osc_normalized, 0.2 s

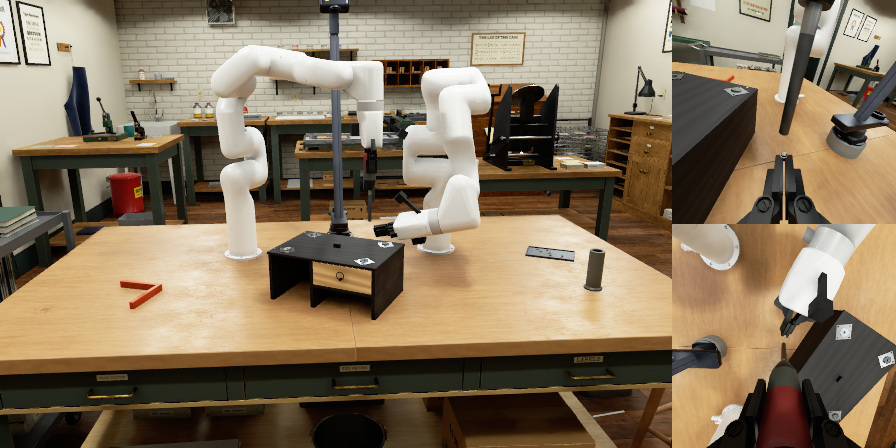R 264 80 337, 1 1 -100, 100 3 1, 36. L 274 116 139, -39 -89 -25, -92 36 18, 2. Camera 1756 -84 585, -96 4 -27, 5 100 -1

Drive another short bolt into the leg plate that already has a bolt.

[-0.014, 0.000, -0.006, 0.000, 0.000, 0.000, 1.00, 0.000, 0.000, 0.000, 0.000, 0.000, 0.000, 0.99]
